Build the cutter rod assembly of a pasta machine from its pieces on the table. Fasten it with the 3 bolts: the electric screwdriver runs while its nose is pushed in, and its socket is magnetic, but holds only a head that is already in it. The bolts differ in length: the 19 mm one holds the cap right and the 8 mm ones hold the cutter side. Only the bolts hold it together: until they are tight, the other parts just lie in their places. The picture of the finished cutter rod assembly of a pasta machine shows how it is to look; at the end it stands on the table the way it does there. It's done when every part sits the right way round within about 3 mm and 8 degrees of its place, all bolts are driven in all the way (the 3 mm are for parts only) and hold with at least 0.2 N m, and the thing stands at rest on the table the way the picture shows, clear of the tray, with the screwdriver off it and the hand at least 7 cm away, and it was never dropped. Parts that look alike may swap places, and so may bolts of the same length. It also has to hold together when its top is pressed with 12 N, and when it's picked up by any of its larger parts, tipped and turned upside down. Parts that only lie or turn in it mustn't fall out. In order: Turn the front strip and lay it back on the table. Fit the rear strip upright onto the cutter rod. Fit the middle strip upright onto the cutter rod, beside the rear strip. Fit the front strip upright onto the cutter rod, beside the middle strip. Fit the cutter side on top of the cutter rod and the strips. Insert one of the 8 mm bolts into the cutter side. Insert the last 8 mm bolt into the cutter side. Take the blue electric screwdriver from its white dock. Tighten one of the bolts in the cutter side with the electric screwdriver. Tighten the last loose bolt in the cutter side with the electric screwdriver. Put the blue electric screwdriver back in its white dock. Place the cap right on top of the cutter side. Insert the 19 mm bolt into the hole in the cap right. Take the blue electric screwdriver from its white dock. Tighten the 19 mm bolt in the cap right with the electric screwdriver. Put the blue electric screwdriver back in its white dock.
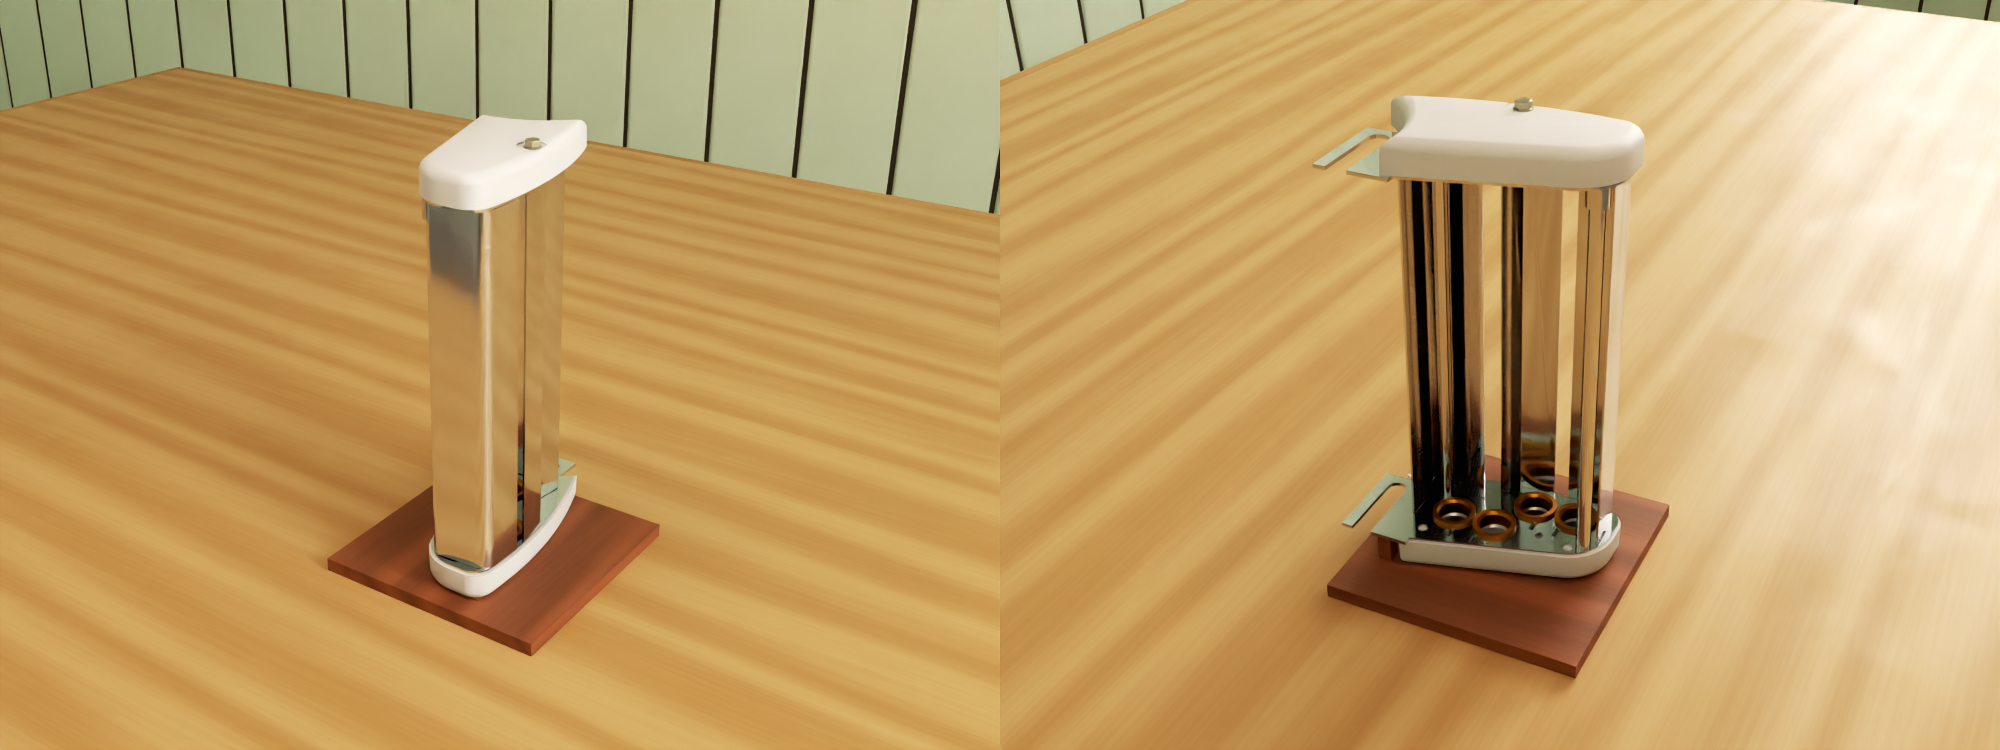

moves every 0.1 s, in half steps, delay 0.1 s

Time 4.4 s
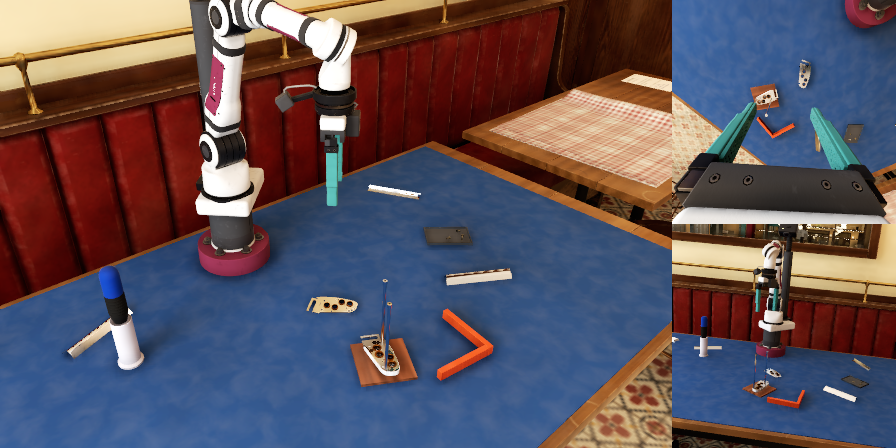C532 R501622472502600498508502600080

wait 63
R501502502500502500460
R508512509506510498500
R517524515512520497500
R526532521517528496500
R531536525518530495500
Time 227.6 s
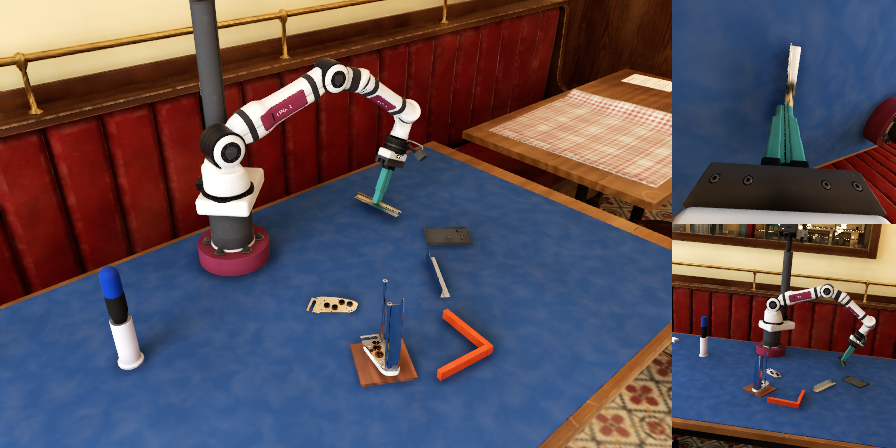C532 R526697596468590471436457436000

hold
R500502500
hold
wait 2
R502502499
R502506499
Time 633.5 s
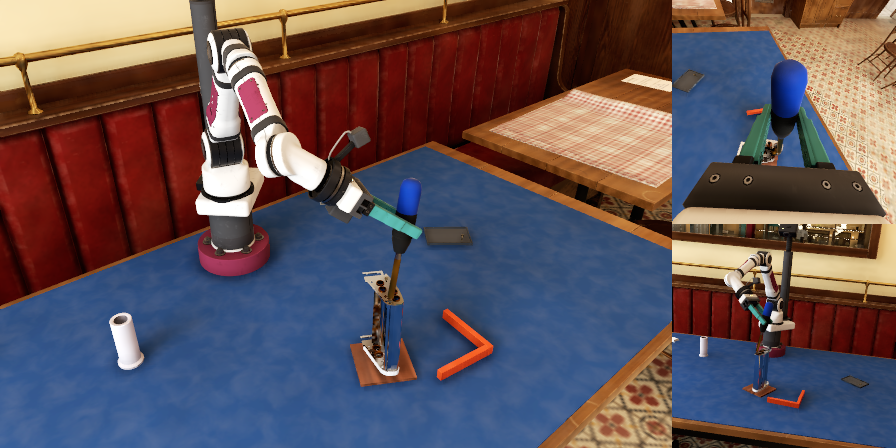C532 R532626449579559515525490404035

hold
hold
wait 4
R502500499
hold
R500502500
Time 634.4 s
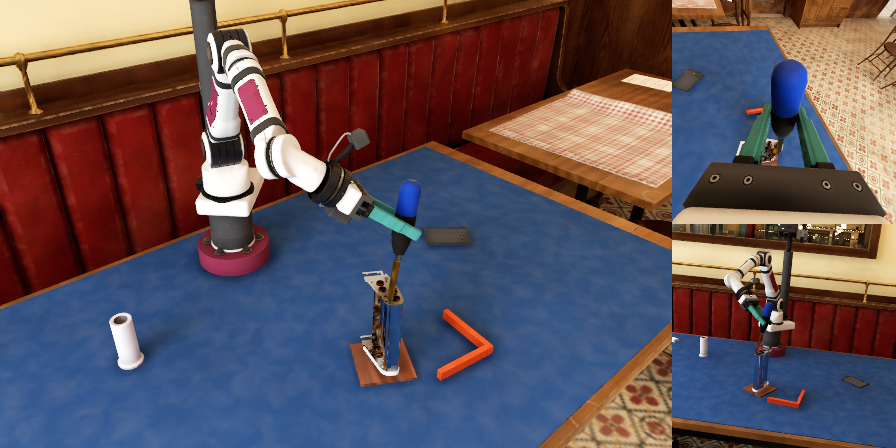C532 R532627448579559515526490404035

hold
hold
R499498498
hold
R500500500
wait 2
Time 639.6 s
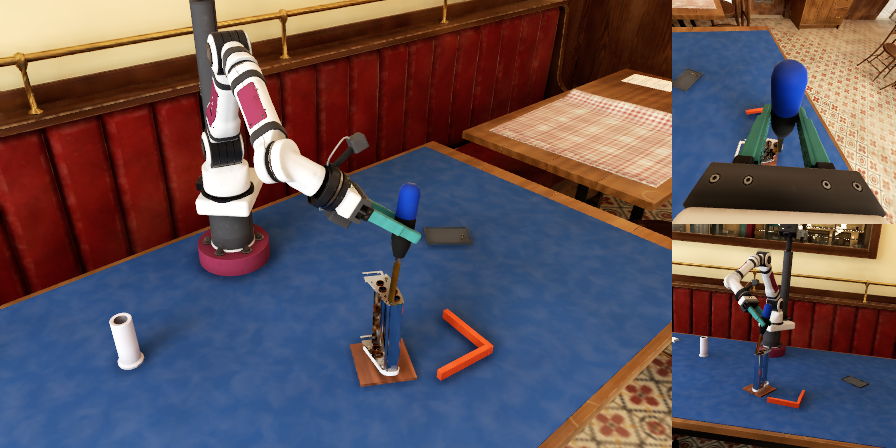C532 R531628448580558515525490404035

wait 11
R500502500
R500498500
R500498500
R500498500
hold
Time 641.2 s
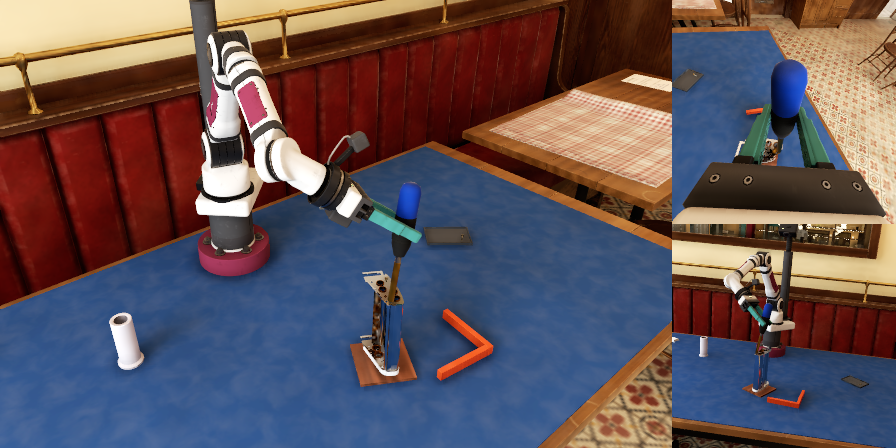C532 R532628448580559515525490404035

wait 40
R498504501
R497506499
R499508498
R499510498
R499510498
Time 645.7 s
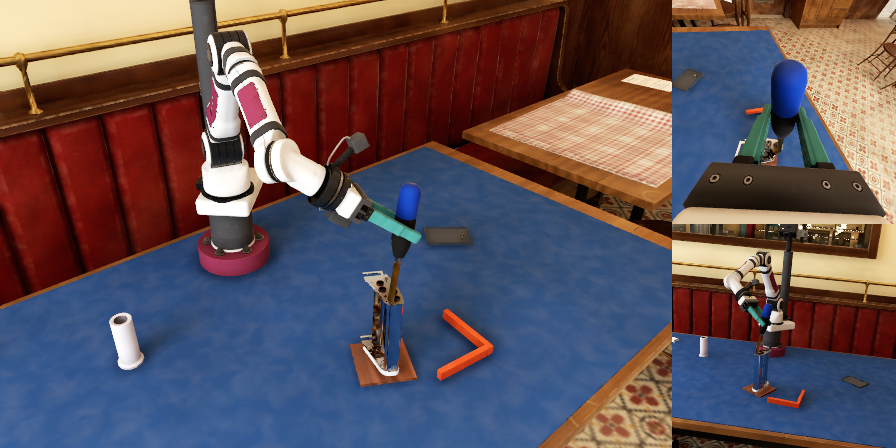C532 R531628448580558515525490404035

R497510499
hold
hold
R500510500
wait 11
R500506500
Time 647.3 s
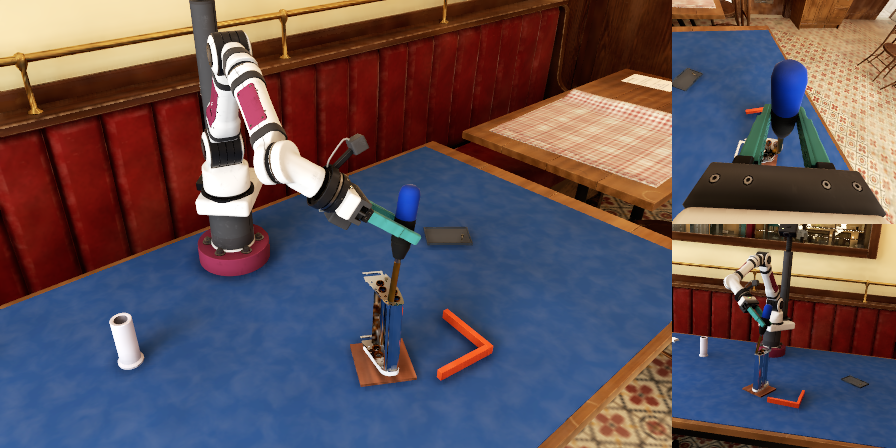C532 R531628448580558515525490404035

R500502500
R500500500
R500498500
R500498500
hold
hold
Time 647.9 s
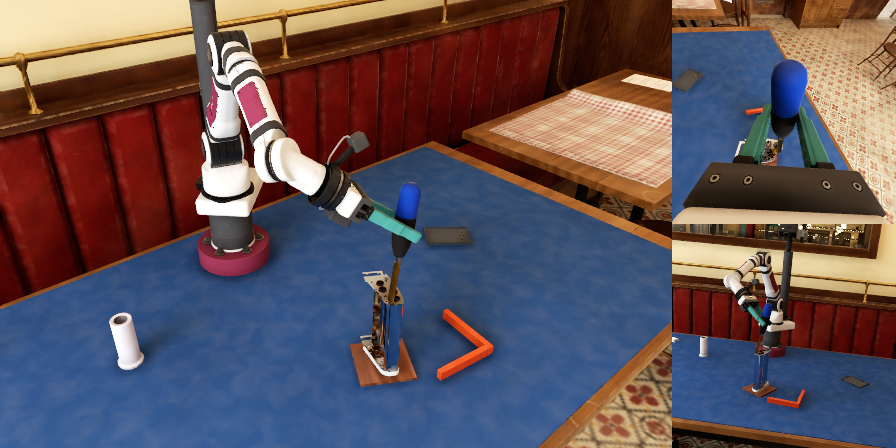C532 R532628448580558515525490404035

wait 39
R500498500
R501496502
R501494502
R500490500502500499500
R494490494506500494500
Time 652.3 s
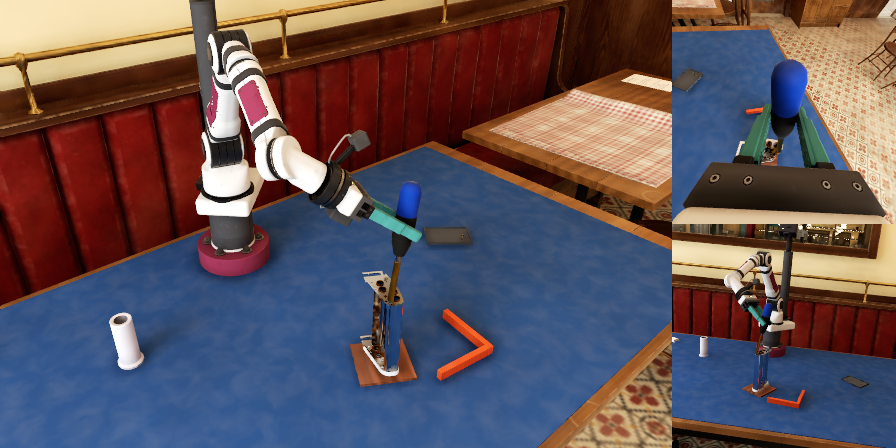C532 R532627448579559515525490404035

R490492488511500491500
R487494484513500487500
R487494484511500488500
R486494485511500488500
R487494487511502491500
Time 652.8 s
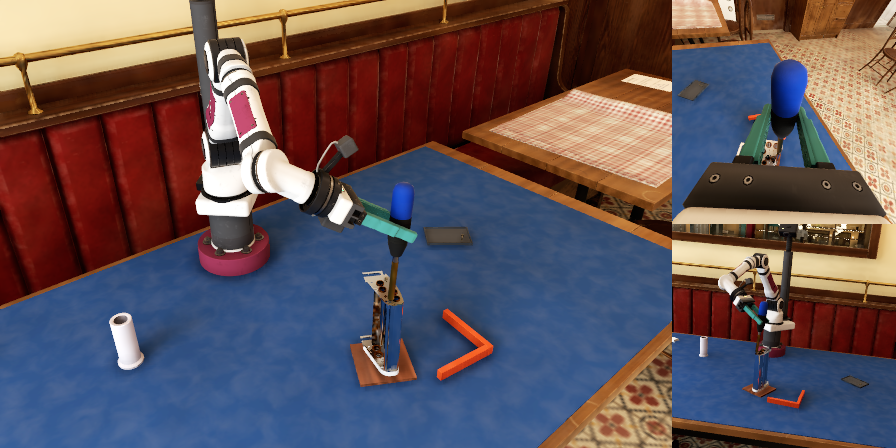C532 R529626446584551519525496403035

R495496492507502493500
R498498497
hold
hold
hold
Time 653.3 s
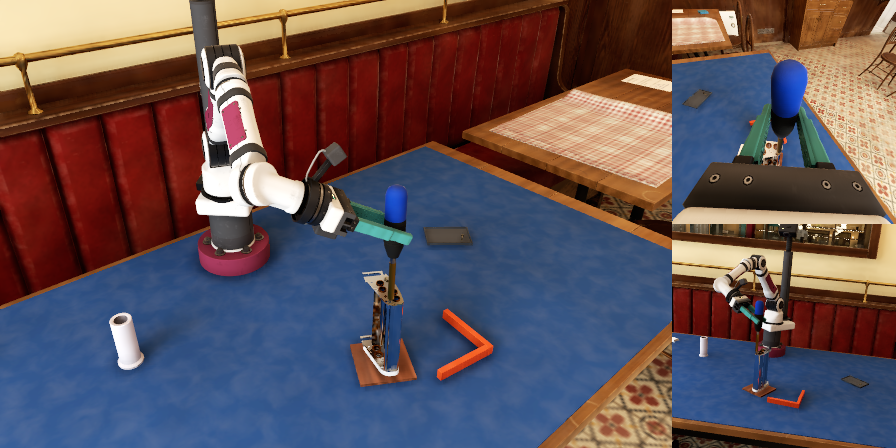C532 R528625444586546521524500403035

hold
hold
R500500500
hold
R500502500
hold
hold
hold
hold
hold
hold
hold
hold
hold
R500500500
hold
hold
R500498500
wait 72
R500500500
hold
R498502501
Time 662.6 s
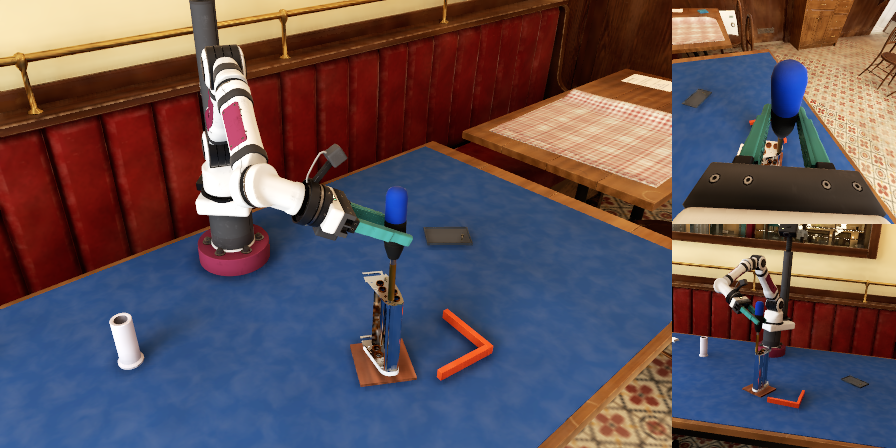C532 R528626444586546521524500403035

R498502501
R500502500
R500502500
hold
hold
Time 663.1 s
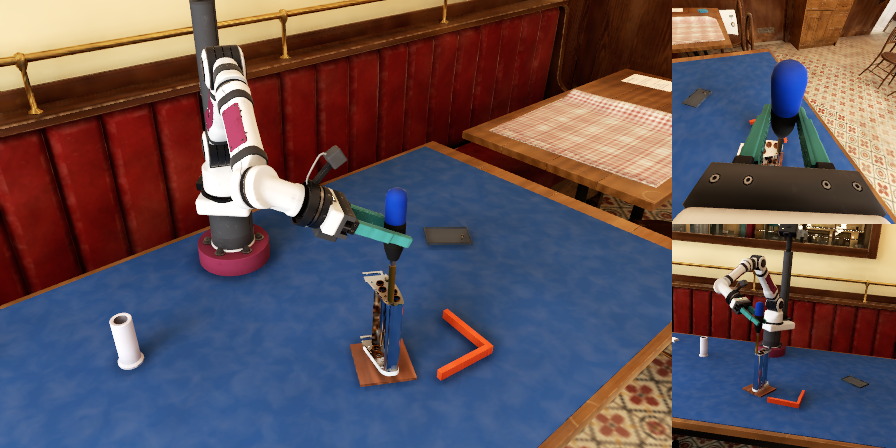C532 R528626444586546521524499403035

hold
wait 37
R500498500
hold
R499498498
hold
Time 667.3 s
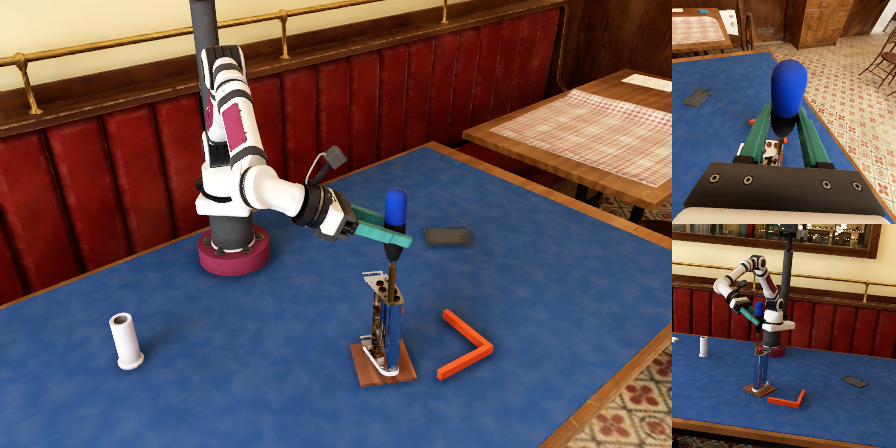C532 R528626444586546521524500403035

R497498499
R497498499
hold
R497498499
hold
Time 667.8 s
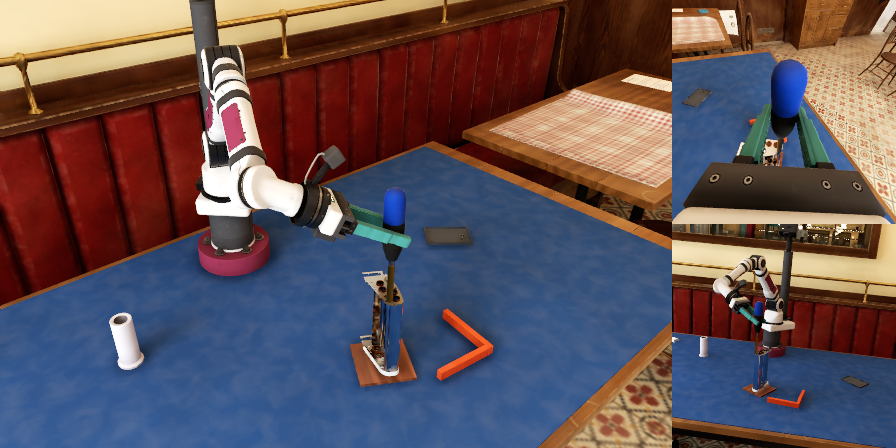C532 R527626444586546521524500403035

R497500499
R499500498
hold
hold
hold
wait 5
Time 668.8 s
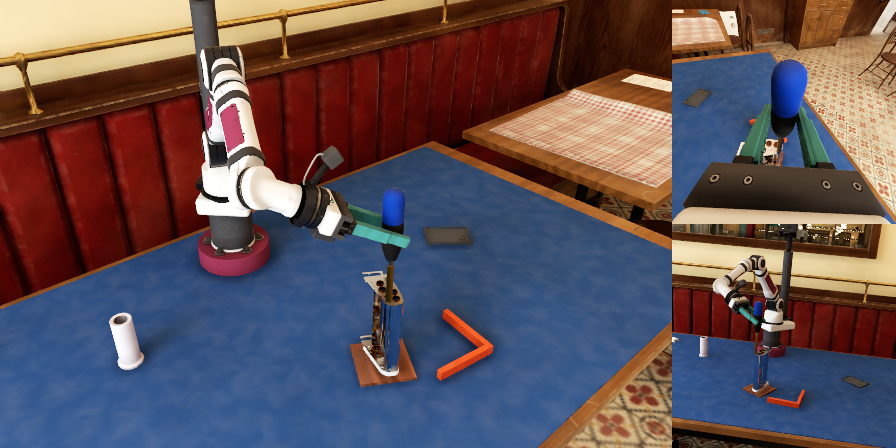C532 R527626444586546521524500403035

hold
hold
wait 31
R500498500
R500492500
R499486503
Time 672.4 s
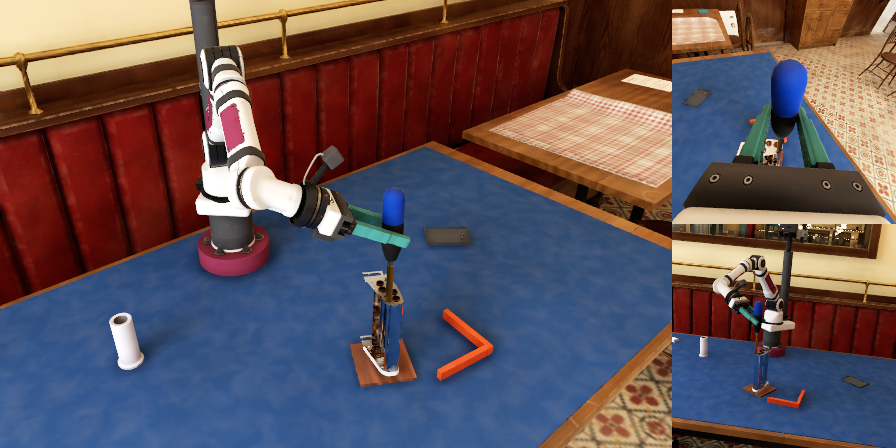C532 R527626444586546521524500403035

R500484514
R501486531
R501488538
R500488540501498502500
R500488540
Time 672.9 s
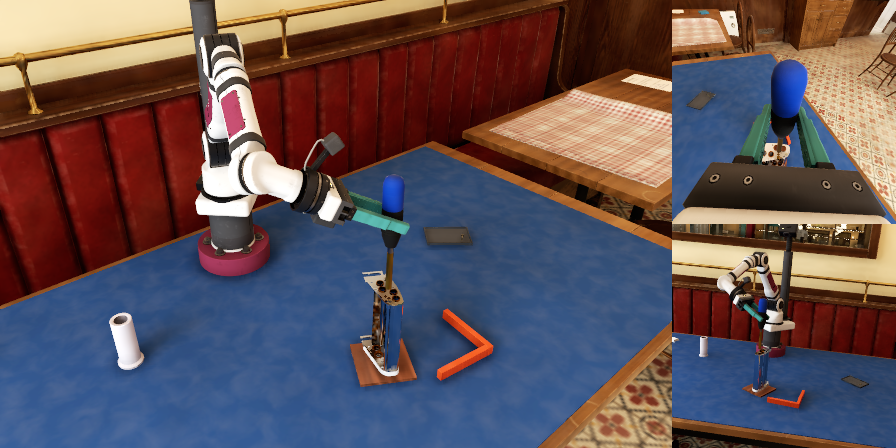C532 R527623450586546521524499403035

R503490541
R502492539
R501492538
R499492524
hold
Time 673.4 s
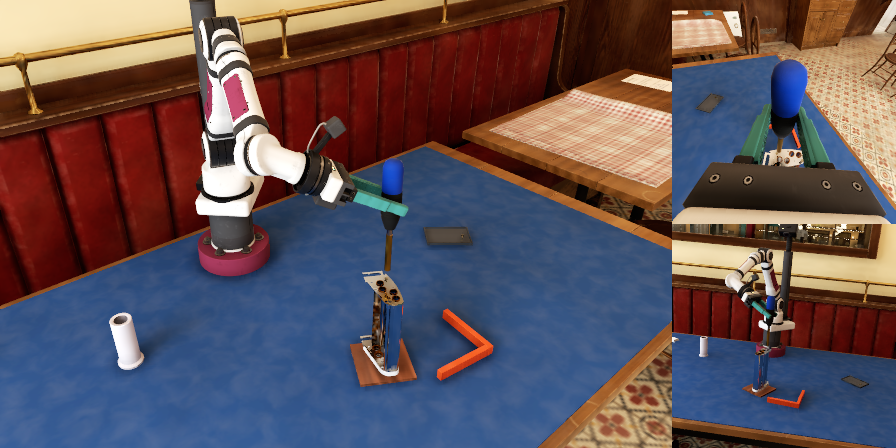C532 R528621460586546521524500403035

R499498503
hold
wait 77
R500500500
R500510500
R502522499
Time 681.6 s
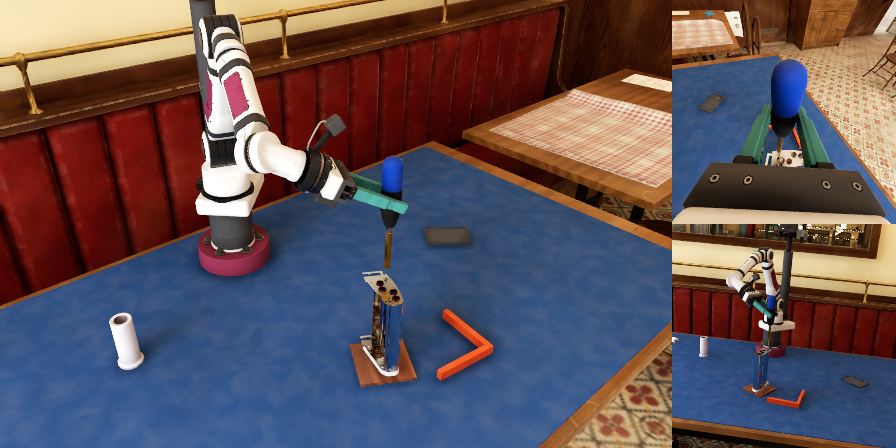C532 R528621460586546522525500403035

R502524499
R500516500
R498508501
hold
hold
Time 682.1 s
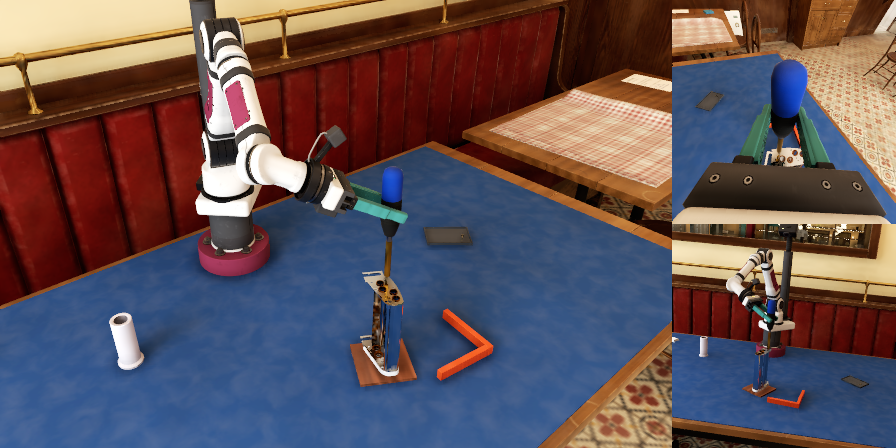C532 R528625460586546522525500403035

hold
hold
hold
hold
R500500500
hold
hold
hold
R499500498
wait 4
R500500500
hold
hold
hold
R500500500
hold
hold
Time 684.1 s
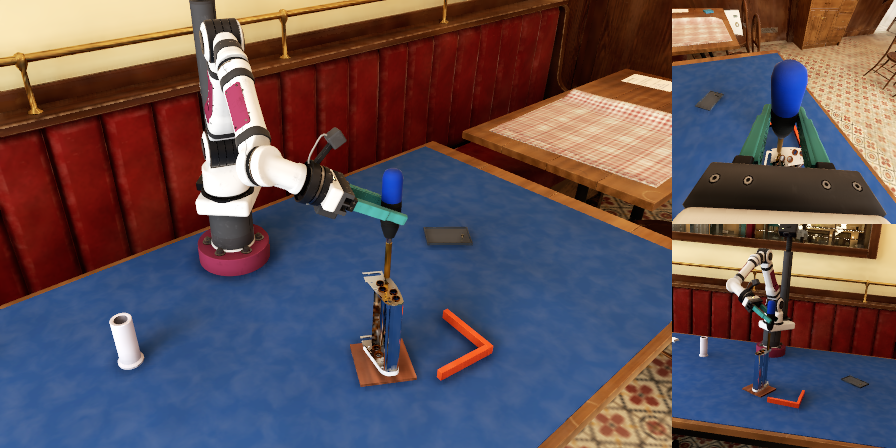C532 R528626460586546522525500403035

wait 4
R500500500
hold
hold
R500500500
hold
hold
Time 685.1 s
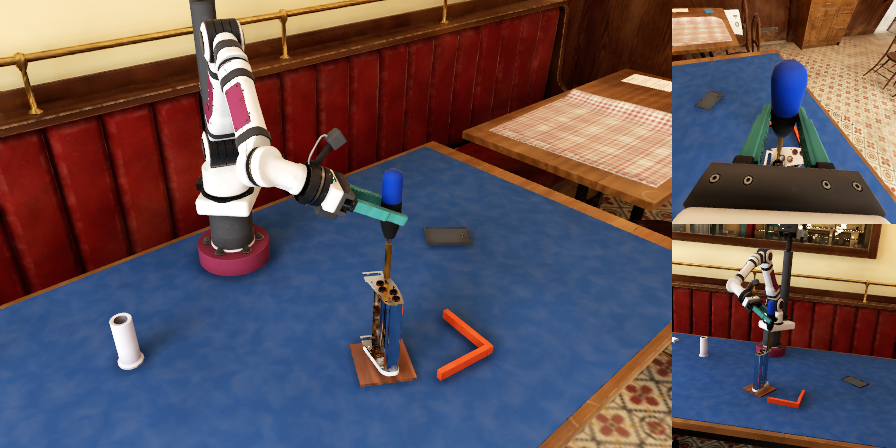C532 R528626460586547522525500403035

hold
hold
hold
hold
R500500500
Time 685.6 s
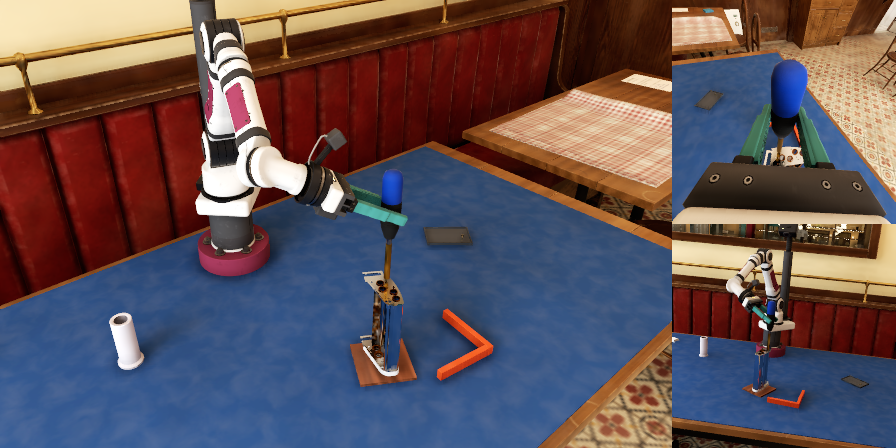C532 R528626460586547522525500403035

hold
R500502500
R500504500
hold
R500502500
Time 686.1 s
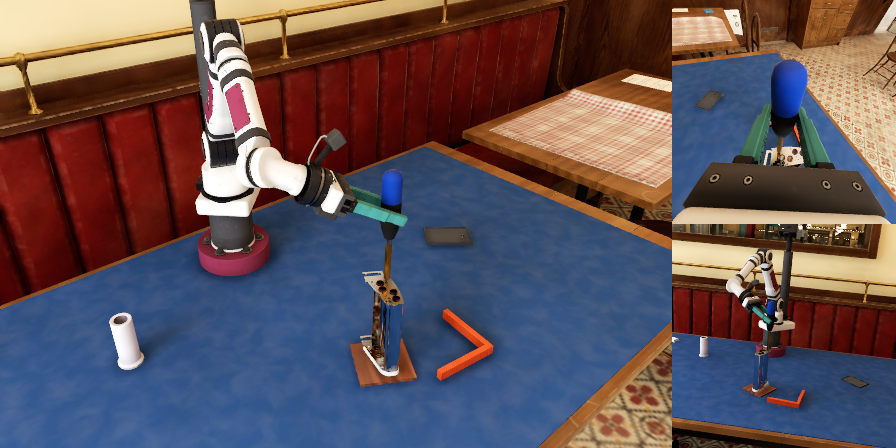C532 R528627460586546522525500403035

hold
hold
hold
hold
hold
hold
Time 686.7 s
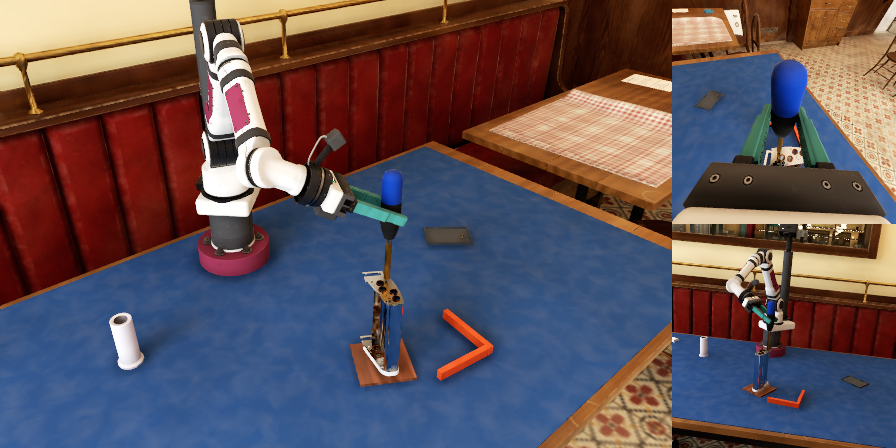C532 R528626460586546522525500403035

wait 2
R500504500
hold
R498504501
R497502499
R497502499
R497504499
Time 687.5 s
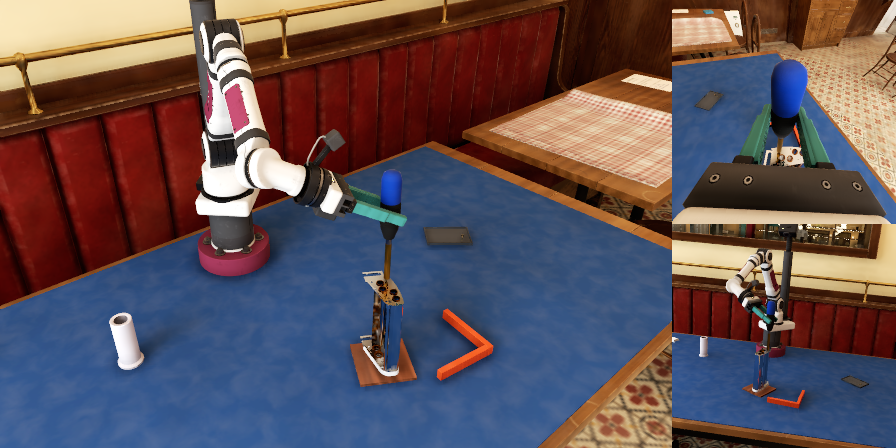C532 R527626460586546522525500403035

R496504501
hold
R494504499
R496504498501500502500
R498504497
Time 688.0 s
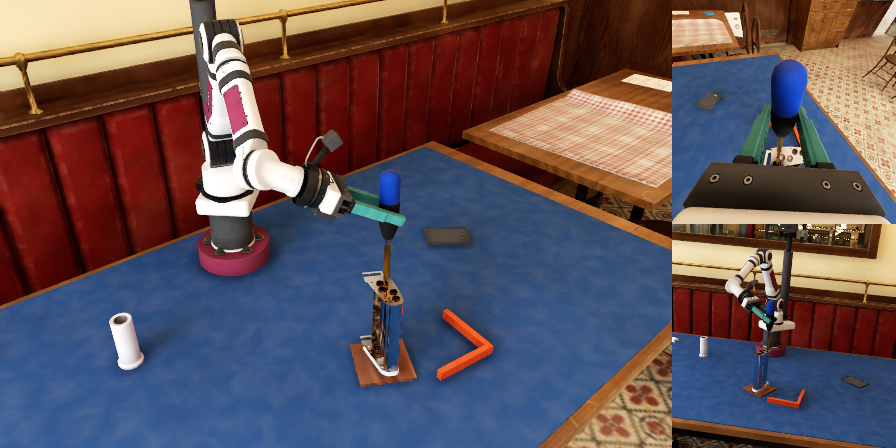C532 R527626460587545522525500403035

R502504499
hold
R501502502
R499502503
hold
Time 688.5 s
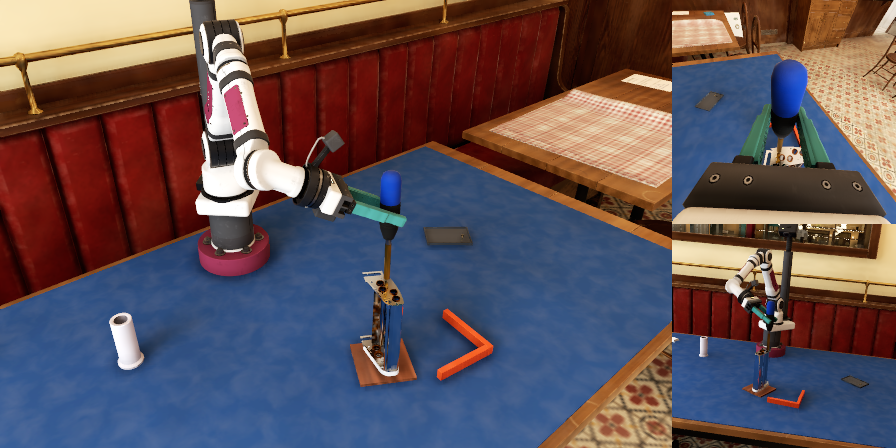C532 R527626460586545522525500403035

R498504504
R497504502
hold
R497504499
R496504498
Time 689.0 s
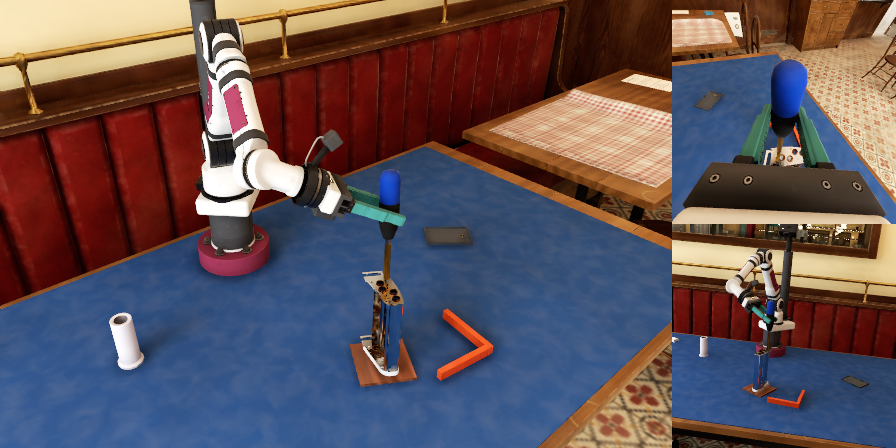C532 R527626460587545522525499403035

R497504499
R500504500
hold
R500502500
R498502501
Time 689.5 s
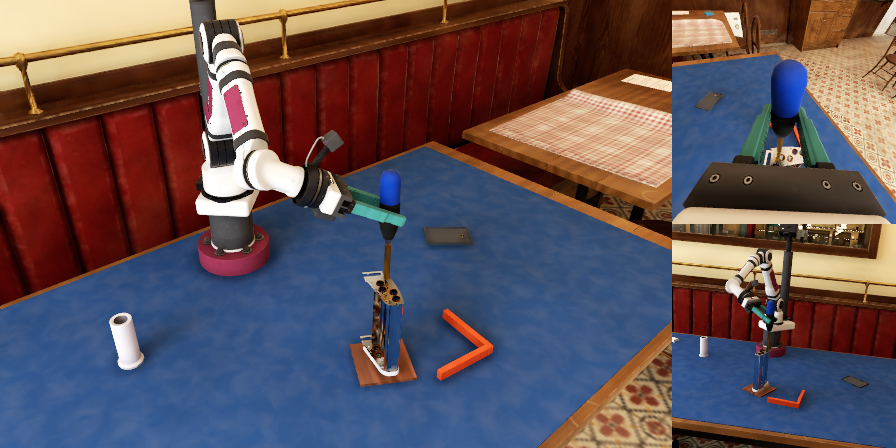C532 R527626460587545522525500403035

hold
hold
hold
hold
hold
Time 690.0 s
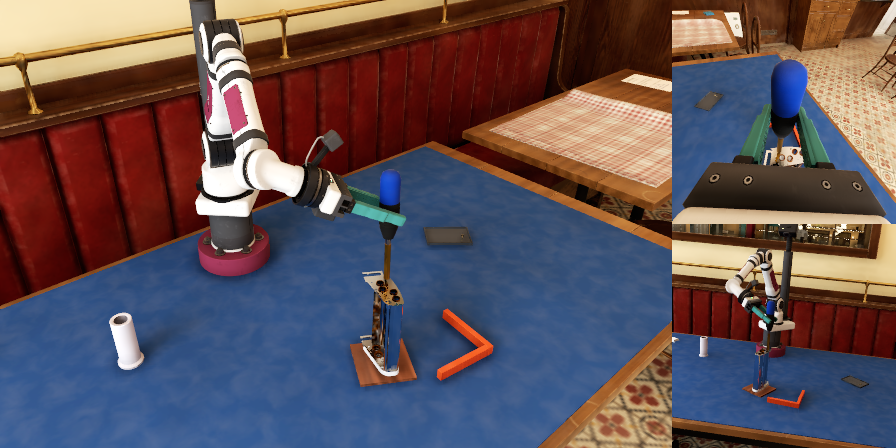C532 R527626460587545522525499403035

hold
hold
hold
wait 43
R498500501
hold
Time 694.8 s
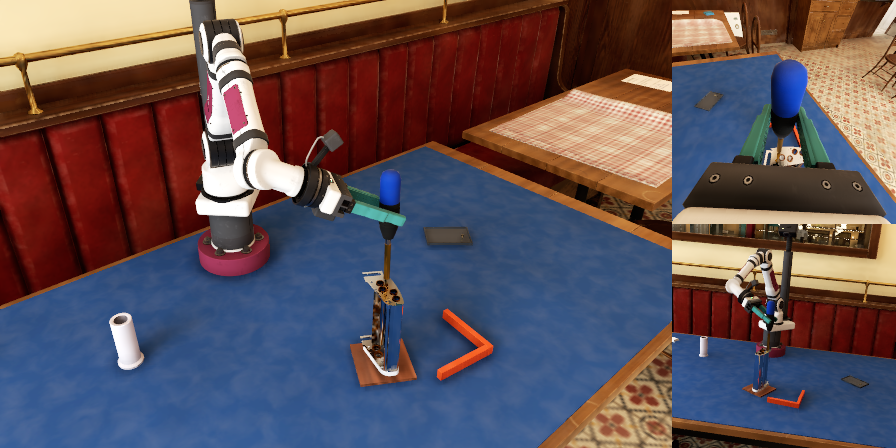C532 R527626460587545522525499403035

hold
hold
R499500498
hold
hold
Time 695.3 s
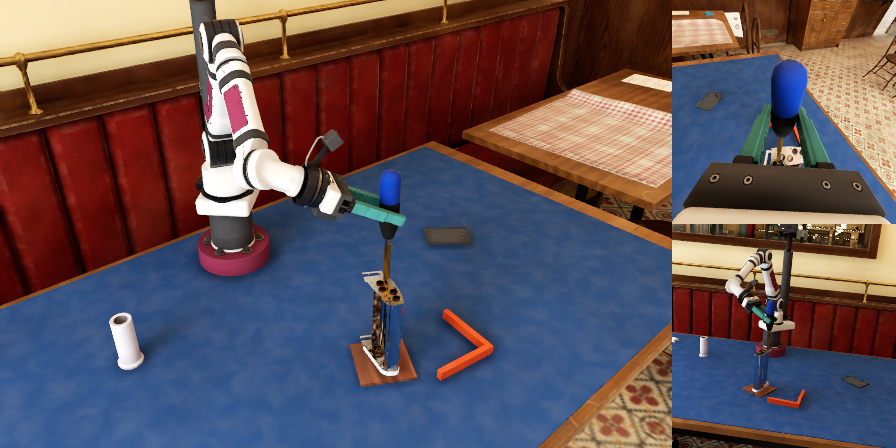C532 R527626460586545522525500403035

hold
hold
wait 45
R497500499
hold
hold
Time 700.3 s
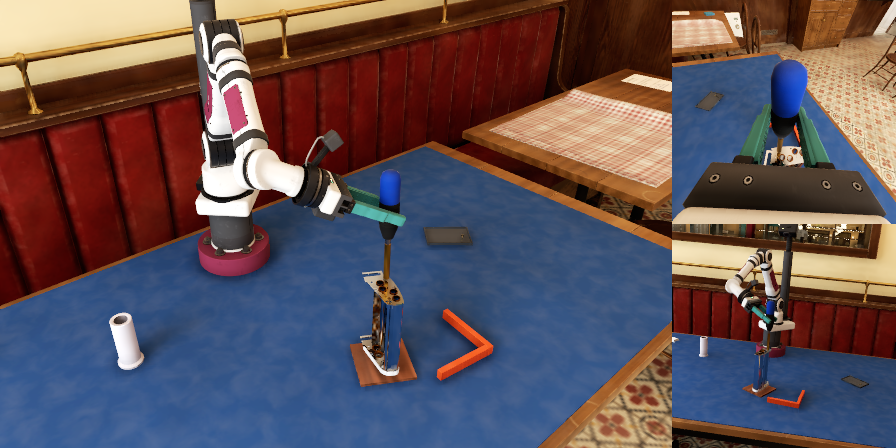C532 R527626460586545522525500403035

hold
R500498500
hold
hold
hold
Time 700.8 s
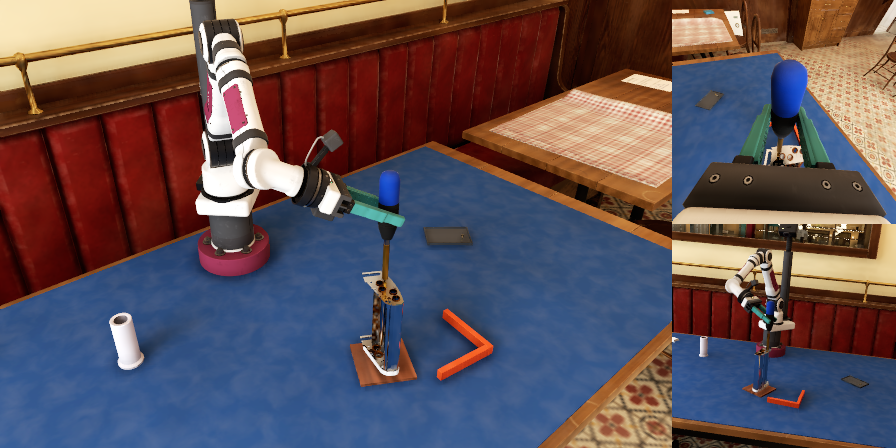C532 R527627460586546522525500403035

hold
hold
hold
hold
hold
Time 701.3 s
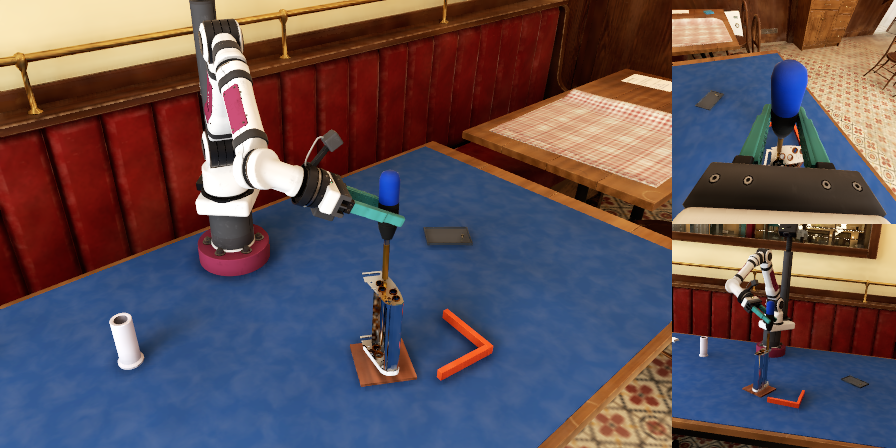C532 R527627460586546522525500403035

hold
hold
hold
hold
hold
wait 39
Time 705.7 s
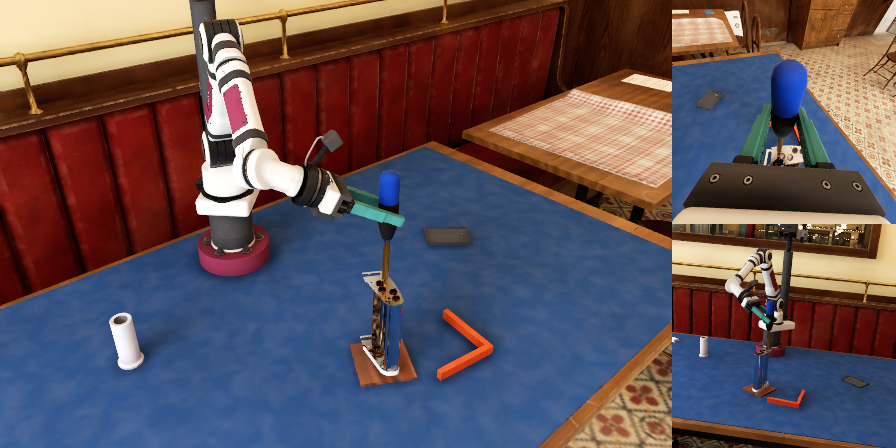C532 R527627460586546522525500403035

R501498502
hold
hold
hold
hold
hold
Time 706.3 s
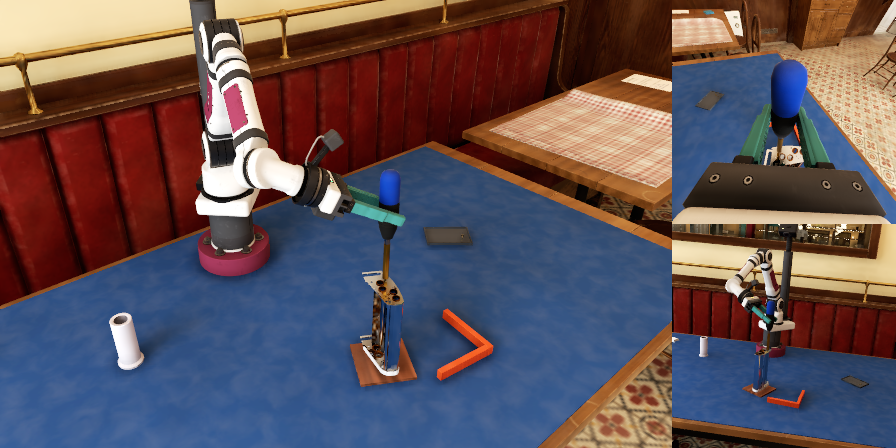C532 R527626460586546522525500403035

hold
hold
hold
R498500501
R498502501
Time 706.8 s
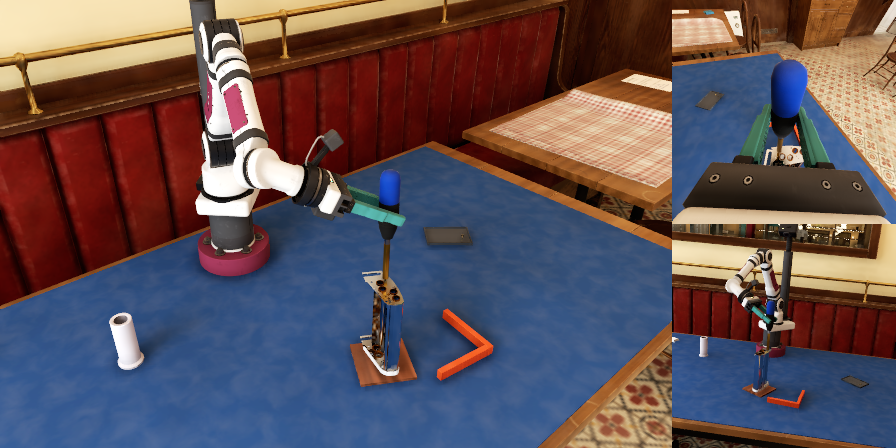C532 R527626460586546522525500403035

R500504500
hold
hold
hold
R500502500
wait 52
R499502498
hold
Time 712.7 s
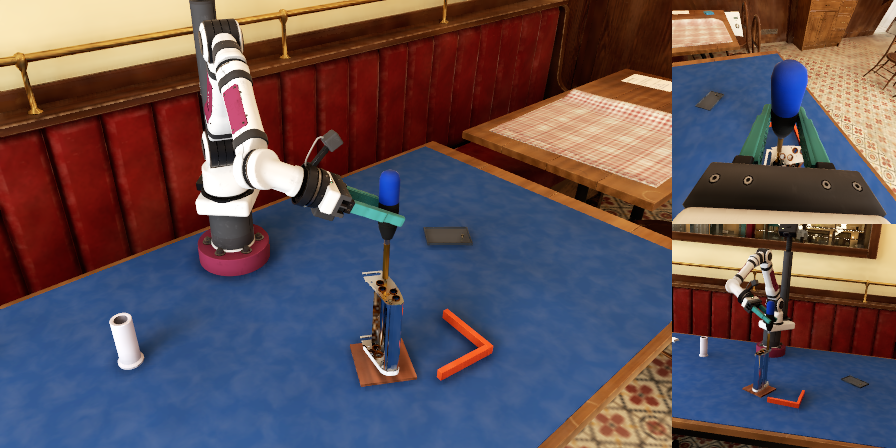C532 R527627460586546522525500403035

hold
hold
hold
hold
hold
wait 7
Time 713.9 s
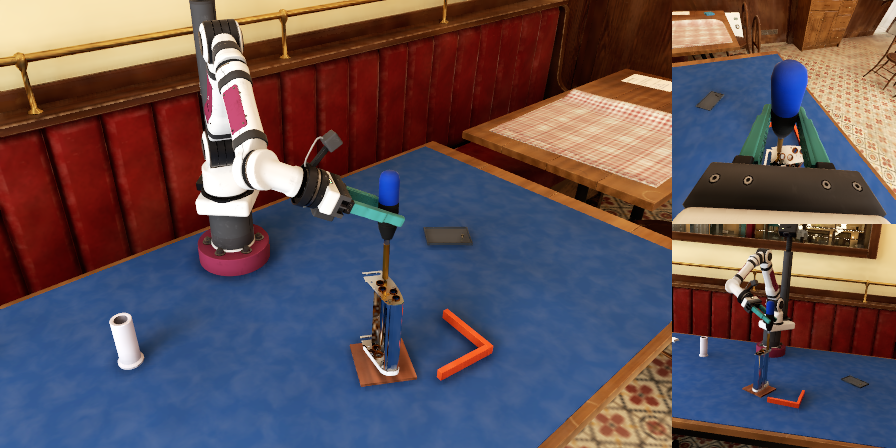C532 R527626460586545522525500403035

hold
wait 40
R500504500
R500506500
R500508500
hold
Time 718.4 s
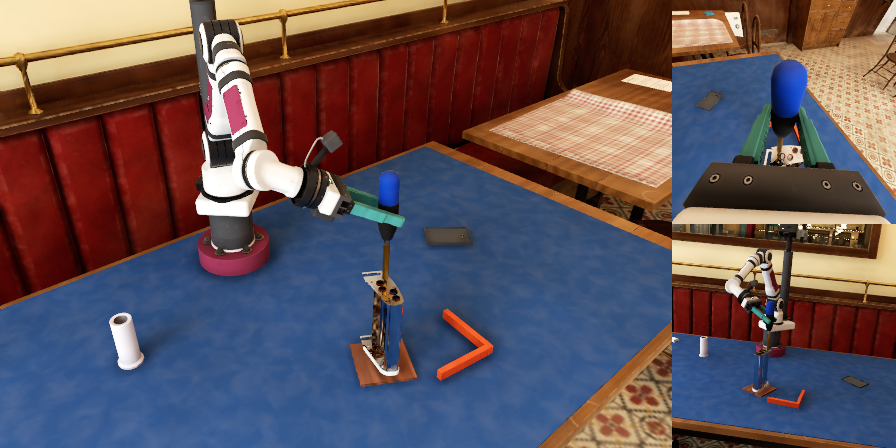C532 R527627460586545522525500403035

R500506500
hold
R500508500
hold
hold
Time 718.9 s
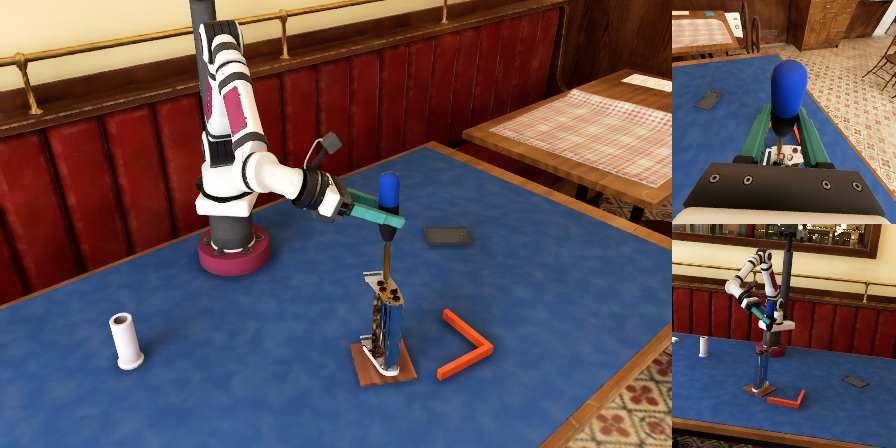C532 R527627460587545522525499403035

R498506501
hold
hold
hold
hold
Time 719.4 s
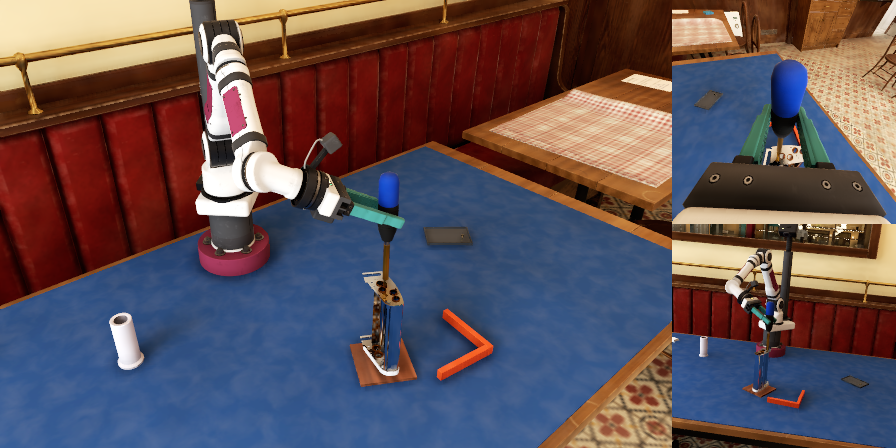C532 R527627460587545522524499403035

hold
hold
hold
R501504502
hold
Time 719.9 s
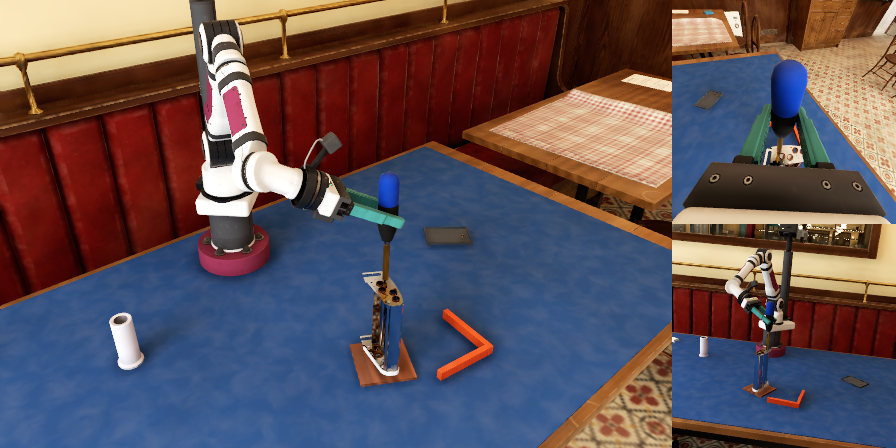C532 R527627460587545522524499403035

hold
R498504501
R498502501
hold
R501504502
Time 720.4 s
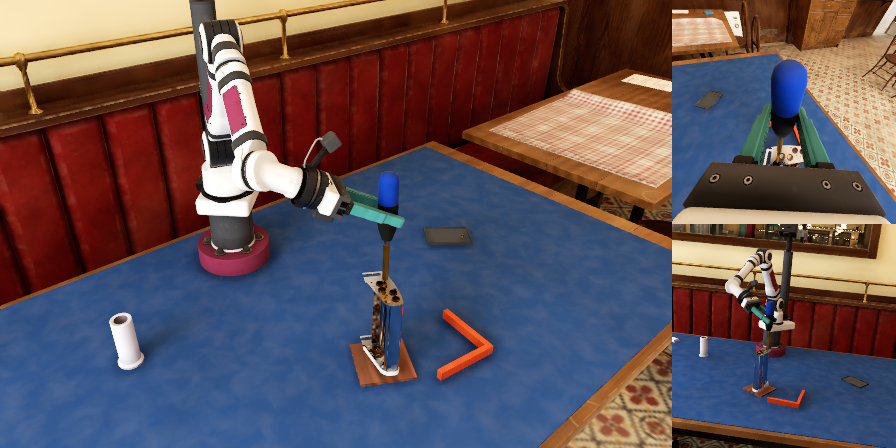C532 R526627460586545522524499403035

hold
hold
hold
hold
hold
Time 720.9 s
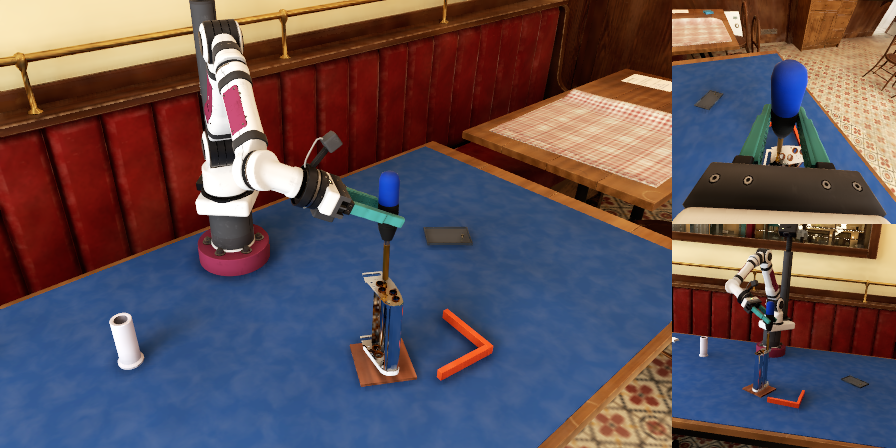C532 R527627460586545522525499403035

R499508503
hold
R500508500
R500508500
hold
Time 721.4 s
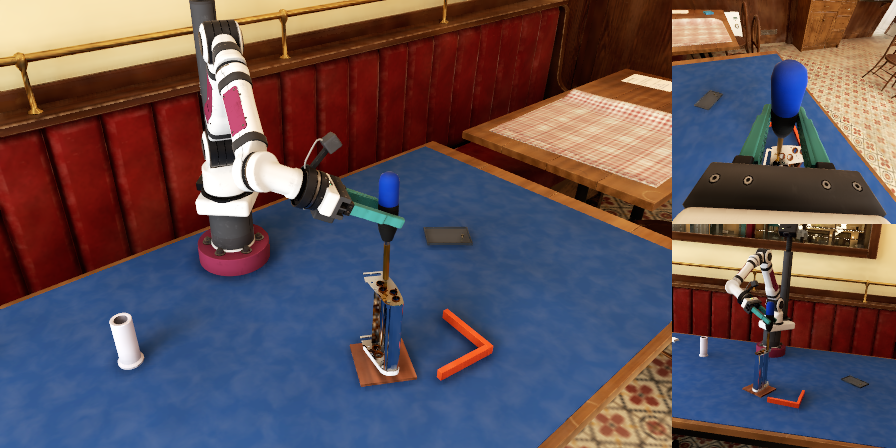C532 R527627460587545522525499403035

hold
hold
hold
hold
hold
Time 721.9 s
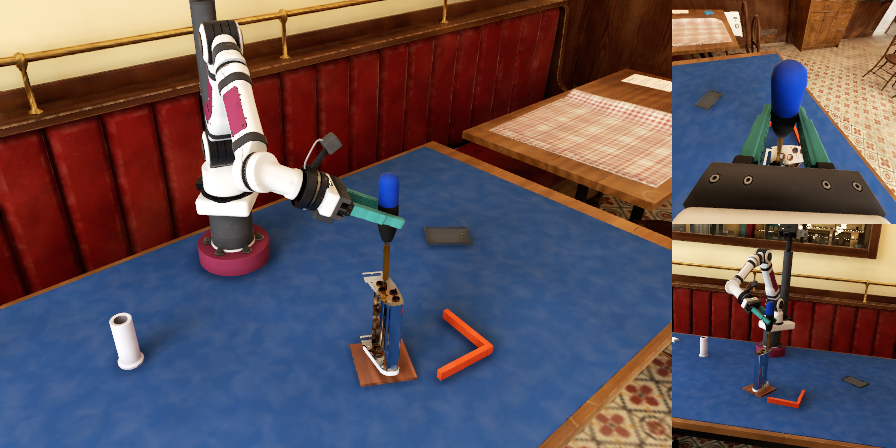C532 R527627460587545522524499403035

hold
hold
hold
R499504503
hold
